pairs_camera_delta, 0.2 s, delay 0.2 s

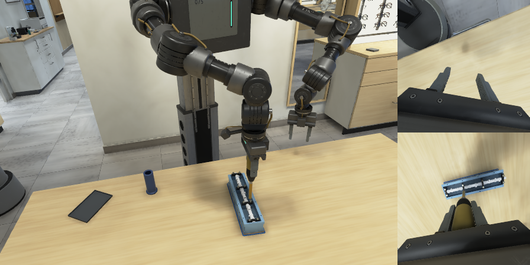R 173 119 835, 6 86 51, -10 -50 86, 34. L 449 22 1146, 7 86 50, 92 14 -37, 60. Base. Camera 744, -7 -86 -51

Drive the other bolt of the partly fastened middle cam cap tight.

R: position x=+11 y=-3 z=-1 rotation rx=-0.1 ry=+0.1 rz=+0.1 grip=-10 | L: position x=+0 y=+0 z=+0 | base forward=+0 left=+0 turn_left=+0.0
